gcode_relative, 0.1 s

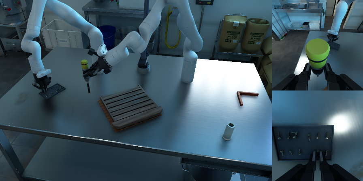R 388 -602 28, 0 0 -100, 88 -47 0, 8. L 519 -208 288, 7 -81 -59, -100 -8 -1, 31. Camera 1415 218 914, -78 -15 -61, -19 98 0

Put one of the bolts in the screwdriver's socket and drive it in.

T1 G91 G1 X0.1 Y-0.5 Z0.0 A0.0 B0.0 C0.0 S0.0
T2 G91 G1 X0.0 Y0.0 Z0.0 A0.0 B0.0 C0.0 S0.4
